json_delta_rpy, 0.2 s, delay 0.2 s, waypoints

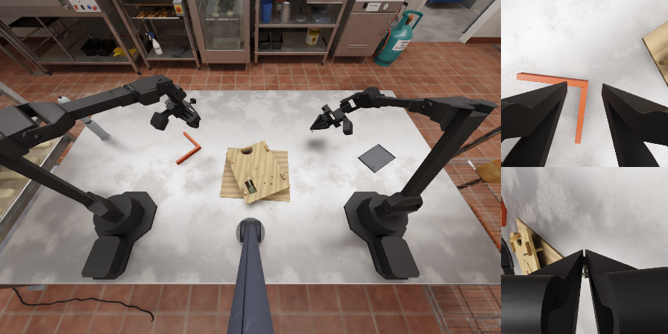R 451 -290 829, -11 71 -69, 14 -68 -72, 2. L 399 233 906, 15 -11 -98, -66 -75 -2, 30. Head 0 60. Camera -93 0 1412, 50 0 -87, 0 -100 0

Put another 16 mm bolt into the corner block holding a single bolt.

{"right": {"position": {"x": 2.8, "y": 52.8, "z": 10.8}, "rotation": {"roll": 5.5, "pitch": 12.6, "yaw": -6.7}, "grip": 0.00}, "left": {"position": {"x": 19.8, "y": -58.5, "z": 4.9}, "rotation": {"roll": 1.6, "pitch": -7.2, "yaw": -8.1}, "grip": 0.32}, "head": {"pan": -0.2, "tilt": 0.0}}
